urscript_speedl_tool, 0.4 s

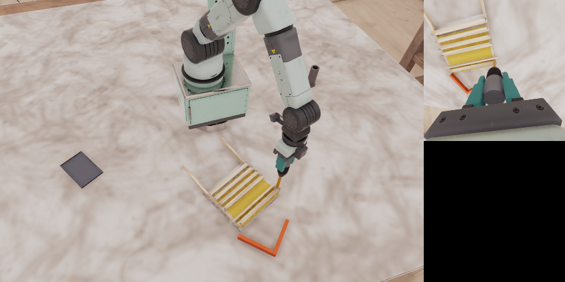R 232 815 560, -1 100 1, 75 0 66, 36. Camera 1010, 0 78 62, 100 0 0

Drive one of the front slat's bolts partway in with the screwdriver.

speedl(in_tool([0.000, 0.001, -0.003, 0.00, 0.00, 0.00]), a=5)
rq_move(254)
